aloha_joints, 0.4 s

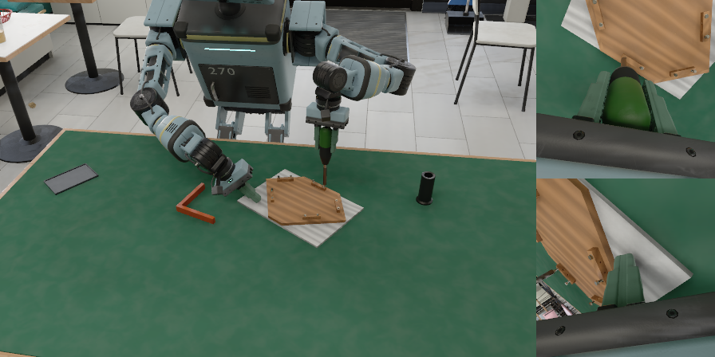R joints 97 -1 -78 57 94 -59 38, 555 152 781, -9 64 -76, 11 -76 -65, 0. L joints 97 63 -53 112 -96 104 31, 483 348 934, 10 -2 -100, -22 -98 0, 36. Torso joints 365. Base. Camera 1769 449 1752, -79 -17 -59, -18 98 -4
[1.697, 1.103, -0.932, 1.952, -1.682, 1.816, 0.544, 0.33, 1.687, -0.013, -1.360, 0.991, 1.646, -1.029, 0.666, 0.00, 0.365, 0.000, 0.000, 0.000]

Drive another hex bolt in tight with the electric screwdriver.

[1.700, 1.099, -0.932, 1.950, -1.680, 1.821, 0.546, 0.21, 1.683, -0.018, -1.365, 0.979, 1.645, -1.031, 0.662, 0.00, 0.364, 0.000, 0.000, 0.000]
